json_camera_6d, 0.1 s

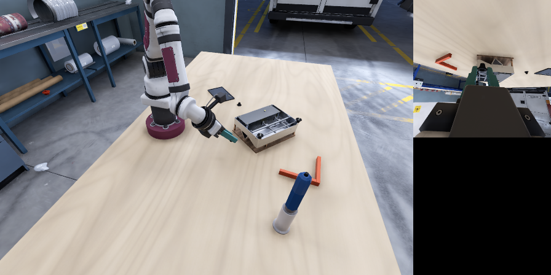R 86 -3 718, 61 33 72, -47 -58 66, 22. Camera 591, 0 -75 -66
{"arm": {"position": [0.086, -0.003, 0.718], "rotation": [-0.638, 0.744, 0.197, -0.471, -0.580, 0.665], "gripper": 0.022}}

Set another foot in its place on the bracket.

{"arm": {"position": [0.110, -0.040, 0.751], "rotation": [-0.567, 0.813, 0.132, -0.610, -0.522, 0.596], "gripper": 0.017}}
